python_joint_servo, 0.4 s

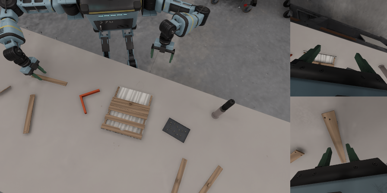R joints 104 97 -86 105 -73 66 -65, 392 -512 799, 13 31 -94, -91 40 0, 46. L joints 117 65 -71 128 90 -93 38, 442 269 928, 19 -8 -98, 42 91 0, 110. Torso joints 333. Base. Camera 1105 25 1811, -42 10 -90, 15 99 5
right.servo_j([1.808, 1.698, -1.495, 1.825, -1.272, 1.158, -1.128])
right.gripper.move(0.046)
left.servo_j([2.038, 1.131, -1.233, 2.235, 1.566, -1.630, 0.658])
left.gripper.move(0.110)
torso.move(0.333)
base.move(0.000, 0.000, 0.000)

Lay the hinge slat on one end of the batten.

right.servo_j([1.804, 1.695, -1.499, 1.824, -1.275, 1.150, -1.128])
